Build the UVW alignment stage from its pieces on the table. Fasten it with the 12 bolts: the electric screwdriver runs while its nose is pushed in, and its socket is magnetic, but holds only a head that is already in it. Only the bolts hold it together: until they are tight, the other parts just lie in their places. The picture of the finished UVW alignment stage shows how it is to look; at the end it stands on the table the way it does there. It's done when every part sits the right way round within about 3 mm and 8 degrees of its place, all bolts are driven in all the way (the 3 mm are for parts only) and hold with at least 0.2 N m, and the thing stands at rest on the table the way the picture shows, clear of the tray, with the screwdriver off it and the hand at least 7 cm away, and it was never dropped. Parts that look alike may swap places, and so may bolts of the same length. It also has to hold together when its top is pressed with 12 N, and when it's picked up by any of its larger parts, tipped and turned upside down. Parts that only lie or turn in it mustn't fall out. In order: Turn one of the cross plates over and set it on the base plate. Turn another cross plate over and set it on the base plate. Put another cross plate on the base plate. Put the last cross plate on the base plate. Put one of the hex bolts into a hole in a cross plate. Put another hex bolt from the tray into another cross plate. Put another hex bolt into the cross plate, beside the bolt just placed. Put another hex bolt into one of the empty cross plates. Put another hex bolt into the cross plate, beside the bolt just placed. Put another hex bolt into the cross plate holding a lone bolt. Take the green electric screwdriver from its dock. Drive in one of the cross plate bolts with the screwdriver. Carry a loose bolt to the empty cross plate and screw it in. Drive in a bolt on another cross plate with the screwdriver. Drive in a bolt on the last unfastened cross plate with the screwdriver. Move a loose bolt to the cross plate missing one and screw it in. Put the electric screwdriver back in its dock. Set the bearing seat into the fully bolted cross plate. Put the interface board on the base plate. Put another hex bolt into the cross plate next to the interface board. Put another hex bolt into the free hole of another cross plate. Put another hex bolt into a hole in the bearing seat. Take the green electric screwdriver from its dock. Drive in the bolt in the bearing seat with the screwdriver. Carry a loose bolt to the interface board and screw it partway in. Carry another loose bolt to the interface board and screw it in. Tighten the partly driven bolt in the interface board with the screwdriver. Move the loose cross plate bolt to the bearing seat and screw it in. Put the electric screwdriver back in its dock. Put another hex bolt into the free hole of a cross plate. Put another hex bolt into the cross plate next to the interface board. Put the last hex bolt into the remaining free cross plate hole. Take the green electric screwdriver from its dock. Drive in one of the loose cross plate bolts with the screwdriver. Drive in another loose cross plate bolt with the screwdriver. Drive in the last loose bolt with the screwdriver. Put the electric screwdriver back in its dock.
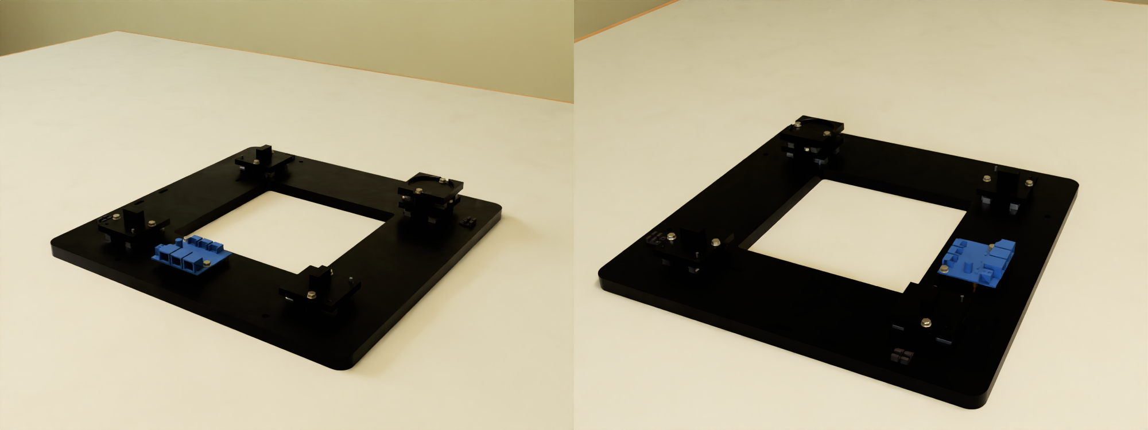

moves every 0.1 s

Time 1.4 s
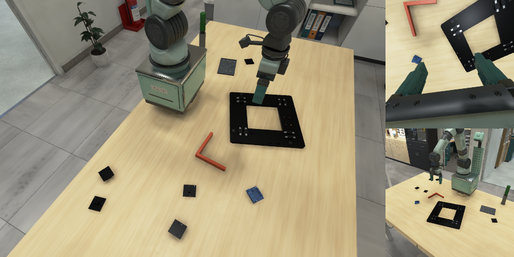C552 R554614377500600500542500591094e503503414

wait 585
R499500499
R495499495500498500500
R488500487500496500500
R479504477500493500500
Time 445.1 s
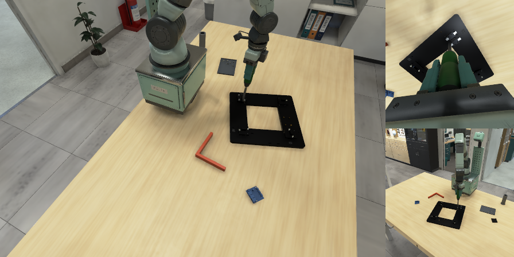C552 R559640431499600501554500584034e522510423

R500495501
R500488497500501500500
R500480485500504500500
R500476472500507500500
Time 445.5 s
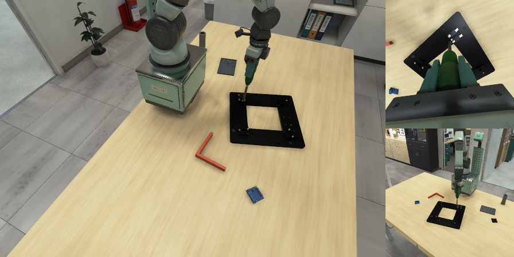C552 R559634427499600500557500582034e517507423

R500481461500510500500
R501488455500511500500
R501493453500512500500
R501497452500512500500
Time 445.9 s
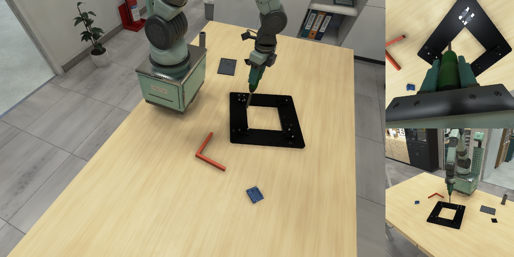C552 R559630408500600501570500571034e511506417

R500501452500512500500
R501503453499511500500
R500506459499510500500
R500508467500508500500
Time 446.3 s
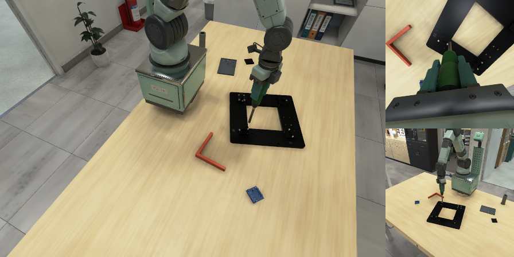C552 R559632389500600501580500559034e512508409

R500509482500505500500
R501508493e505505491
R501504499
hold
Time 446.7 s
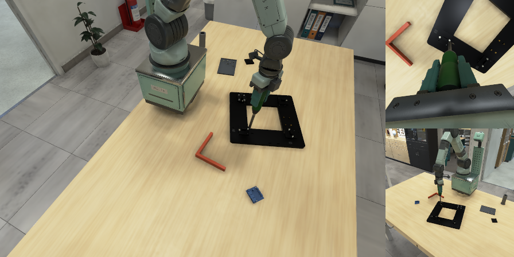C552 R559635386499600501582500557034e514511404

hold
R500499500
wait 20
R499501501
R498504503
R498505503
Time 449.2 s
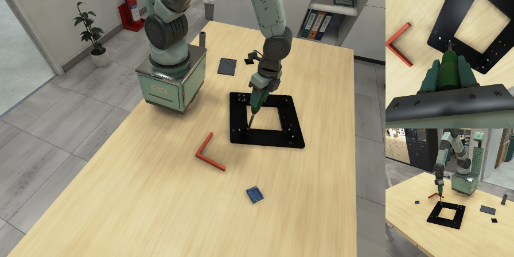C552 R558636387499600501582500557034e515511404

R500504502
R500503501
R500502500
R500501500
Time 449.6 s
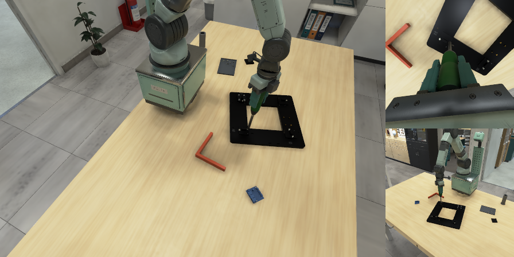C552 R558637387499600501582500557034e516511404

hold
R499501500
hold
R500501500
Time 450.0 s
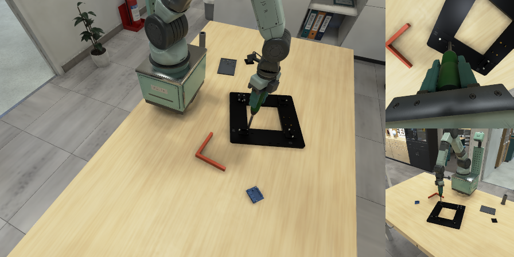C552 R558638387499600501582500557034e516511404

hold
R501502501
R500504500
R500506500
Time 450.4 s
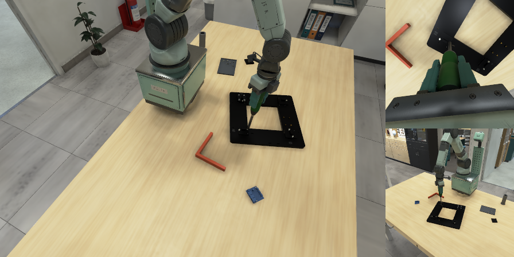C552 R558638387499600501582501557034e516512404

R500507500
R500507500
hold
hold
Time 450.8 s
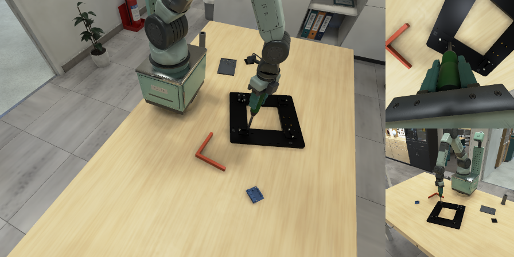C552 R558639387499600501582500557034e517512403

hold
hold
hold
hold
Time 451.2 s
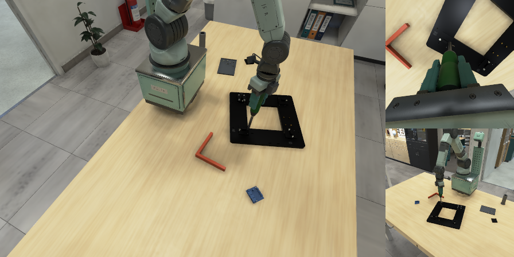C552 R558639387499600501582500557034e517512403

hold
hold
R500504500
hold
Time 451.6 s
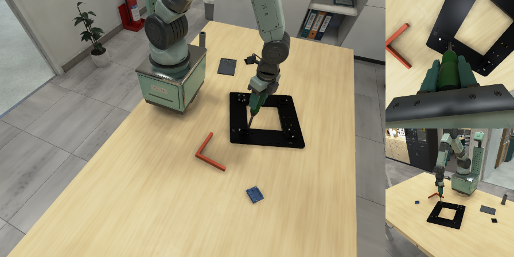C552 R558639387499600501582500557034e517512403

hold
hold
R500504500
hold
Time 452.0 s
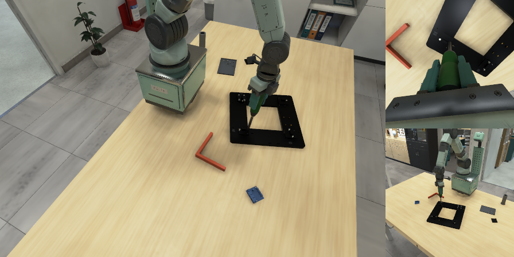C552 R558640387499600501582500557034e517513403

hold
R500504500
hold
hold
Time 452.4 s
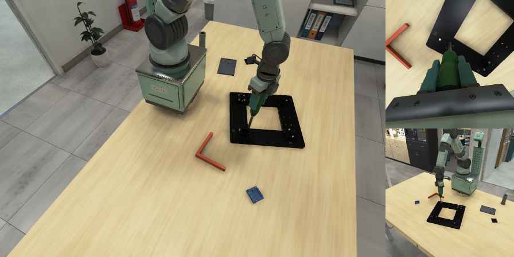C552 R558640387499600501582500557034e518513403

hold
hold
R499504500
hold
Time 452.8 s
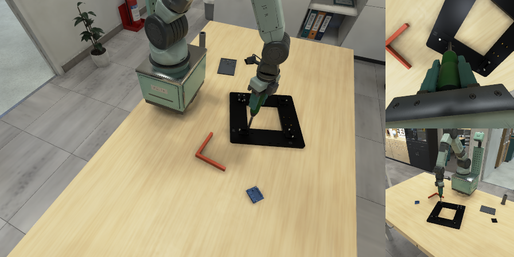C552 R558640387499600501582500557034e518513403

R500504500
hold
hold
hold
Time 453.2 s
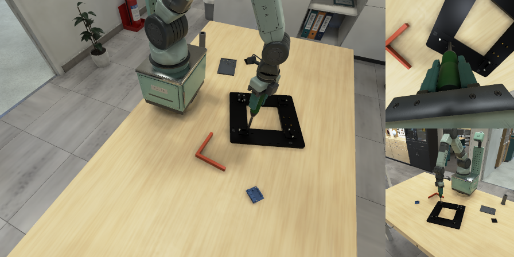C552 R558640387499600501582500557034e518513403

hold
R500504501
hold
hold
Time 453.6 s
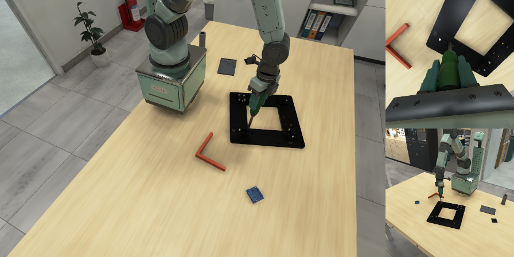C552 R558640387499600500582501557034e518513403

hold
hold
hold
hold
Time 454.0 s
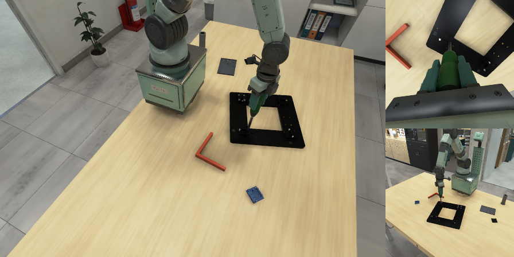C552 R558640387499600500582501557034e518513403

hold
hold
hold
hold
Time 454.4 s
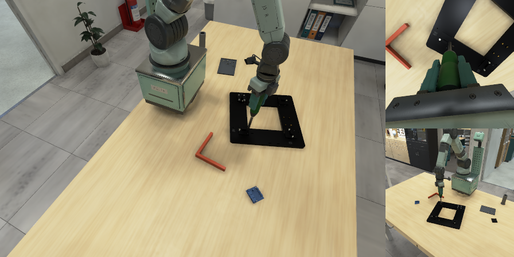C552 R558640387499600500582501557034e518513403

hold
hold
hold
hold
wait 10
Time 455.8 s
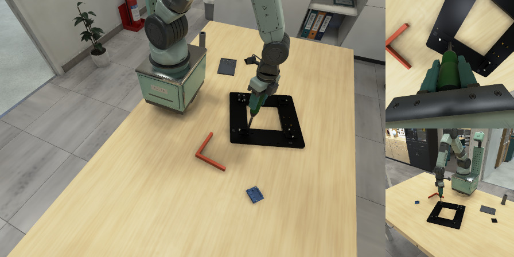C552 R558640387499600500582501557034e518513403

hold
hold
hold
hold
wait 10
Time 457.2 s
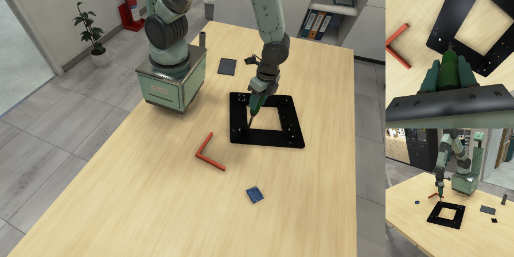C552 R558640387499600500582501557034e518513403

hold
hold
hold
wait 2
R500499500
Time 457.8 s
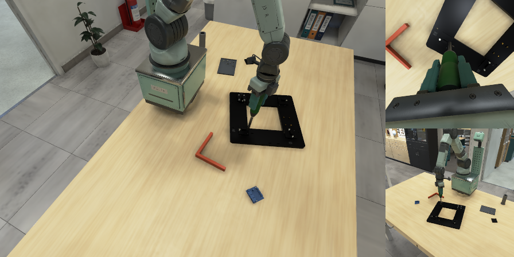C552 R558640387499600500582501557034e518513403

R500493500
R507485498
R520478495500499500500
R533478492500498500500
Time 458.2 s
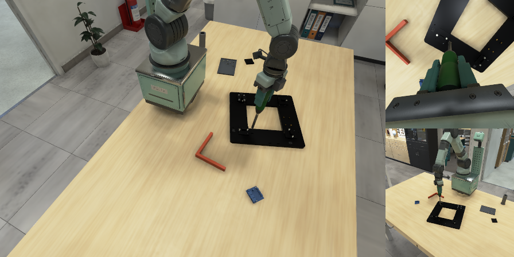C552 R564633386499600501582500558034e516511404

R543485490500498499500
R548491489500498499500
R549494489500498500500
R549497489500498500500
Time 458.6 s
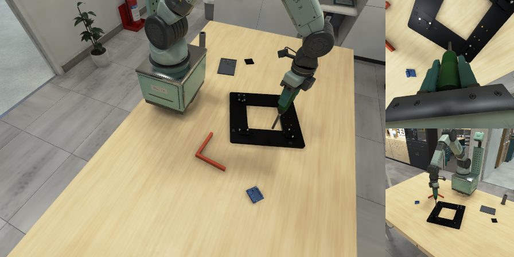C552 R584630381499600501580500560034e524517402

R550500489500497499500
R546505489
R540509490500498500500
R527511493
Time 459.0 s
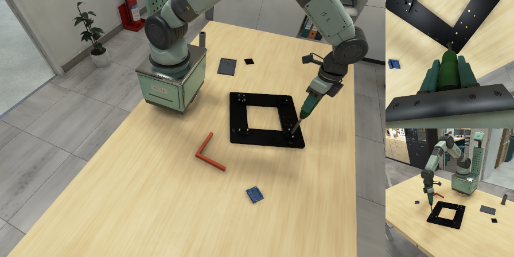C552 R602633376499600501578500563034e536529398

R514510497499499499500
R505507499
hold
hold
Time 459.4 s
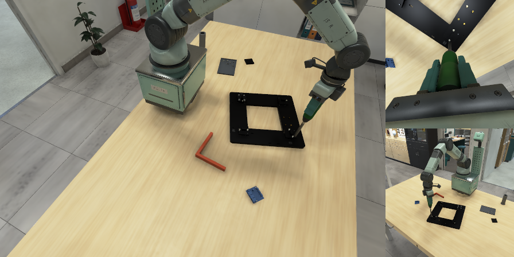C552 R604635376500600500577500563034e539533397

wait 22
R499500501
R498502503
R497504504
R498504502
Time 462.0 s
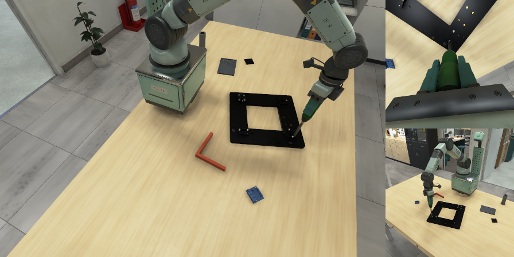C552 R603636376500600500577500563034e539532398

R499503501
R500502500
R500501500
R500501500
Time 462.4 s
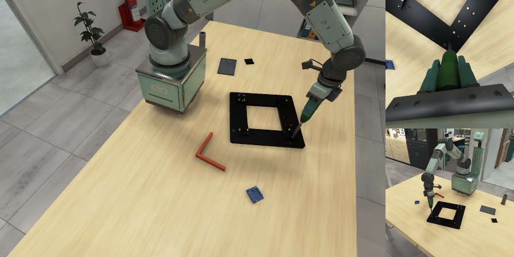C552 R603638377500600500577500563034e539533397

R501500501
hold
R500499501
hold
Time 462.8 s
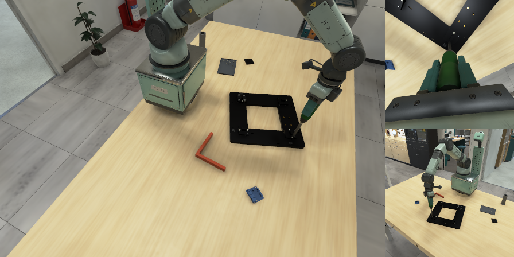C552 R603638377499600500577500563034e540533398

R499500500
R500501500501500500500
R501503500
R501505501
